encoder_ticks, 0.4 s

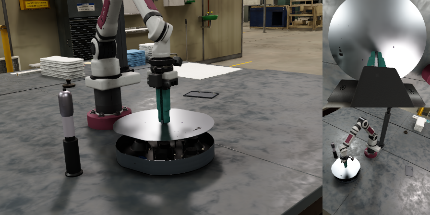R joints 10 32 101 -15 55 56, 404 -74 119, 0 0 -100, -99 -15 0, 7. Camera 1169 -741 435, -73 63 -27, 66 75 -5
2166,2409,3195,1882,2677,2689,7

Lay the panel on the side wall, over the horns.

2161,2471,3218,1915,2578,2681,0
